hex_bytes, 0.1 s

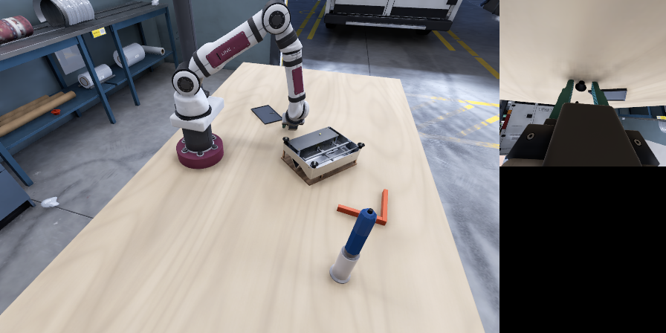R 167 575 912, 3 71 71, -100 0 5, 35. Camera 591, 0 66 75, 100 0 0

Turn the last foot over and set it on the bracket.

7EE7FE7FC7FC8A8818864
